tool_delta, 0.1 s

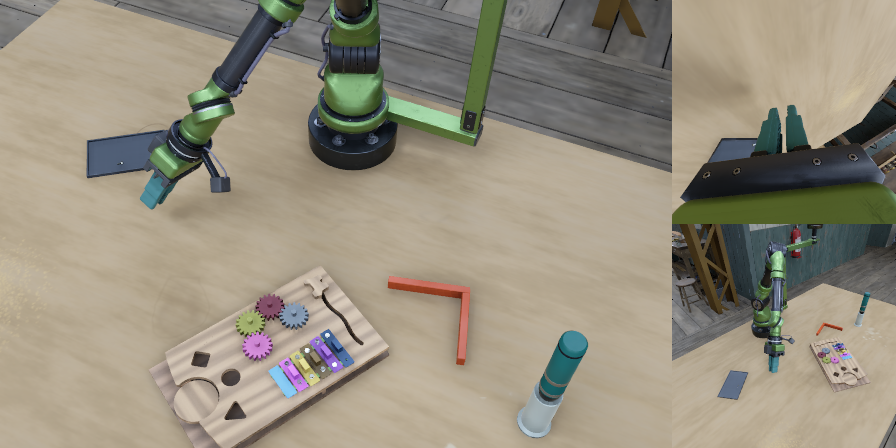R -304 916 801, -54 84 -10, -42 -37 -83, 12. Camera 993, 0 78 63, 100 0 0

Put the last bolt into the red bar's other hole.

R450485518496488477500
